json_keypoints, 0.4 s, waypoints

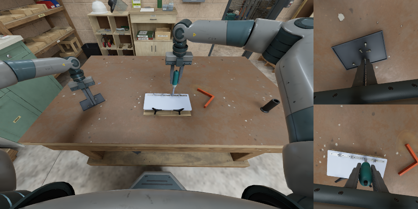R 650 -98 165, 0 -1 -100, 1 -100 1, 32. L 597 442 18, -27 -16 -95, 51 -86 0, 4. Base. Camera 131 3 568, 64 1 -77, 2 -100 0
{"right": {"points": [650.2, -97.5, 285.1, 650.1, -72.1, 165.0, 650.6, -124.4, 165.3]}, "left": {"points": [629.2, 461.3, 132.1, 602.6, 431.9, 18.2, 590.6, 452.4, 18.2]}, "base": [0.0, 0.0, 0.000]}

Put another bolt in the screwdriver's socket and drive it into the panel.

{"right": {"points": [650.2, -97.5, 280.8, 650.4, -87.8, 160.8, 650.6, -108.2, 160.9]}, "left": {"points": [629.2, 460.7, 130.9, 602.1, 433.6, 16.7, 592.0, 450.9, 16.8]}, "base": [0.1, 0.0, 0.000]}
